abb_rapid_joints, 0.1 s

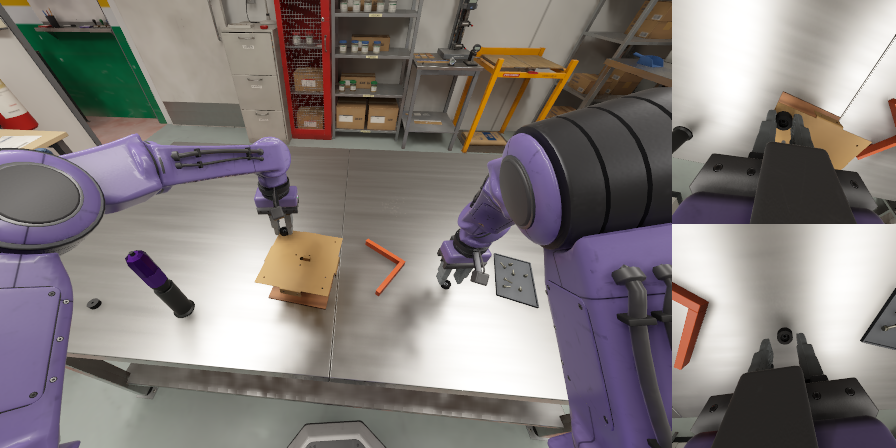R joints 142 -14 -19 111 48 -47 -24, 467 -314 41, 0 0 -100, 0 -100 0, 36. L joints 126 10 37 73 -16 -79 57, 591 115 116, 0 0 -100, 0 -100 0, 24. Torso joints 628. Base. Head -3 45. Camera 132 -4 587, 71 -3 -71, -5 -100 0
T_ROB_R: MoveAbsJ [141.7,-13.7,-19.4,111.1,48.2,-46.9,-24.3], vmax, fine, tool0;
T_ROB_R: g_MoveTo 35.6;
T_ROB_L: MoveAbsJ [125.7,9.8,37.2,72.7,-15.7,-79.5,56.6], vmax, fine, tool0;
T_ROB_L: g_MoveTo 23.5;
Set_torso [628.5];
Set_base [0.0,0.0,0.0];
Set_head [-2.6,45.1];

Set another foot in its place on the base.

T_ROB_L: MoveAbsJ [125.4,9.9,37.0,72.9,-16.1,-78.8,56.4], vmax, fine, tool0;
T_ROB_L: g_MoveTo 0.5;
Set_head [-2.8,45.1];
